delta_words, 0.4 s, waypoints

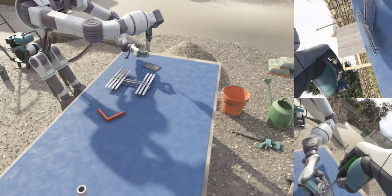R 28 651 1686, -1 98 20, -18 -20 96, 21, tips 22 36 153, 34 77 155, 9 77 154. L 34 806 1688, 98 18 -4, -1 27 96, 0, tips 24 -50 133, 28 -65 135, 9 -55 84. Base. Camera 968, 1 59 81, 100 -2 0

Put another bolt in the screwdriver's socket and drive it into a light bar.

R down 16 near 2 tipright 1 close 15t504527491i496483494m499492496 L right 0t501498499i501502499m500500500 B500500500
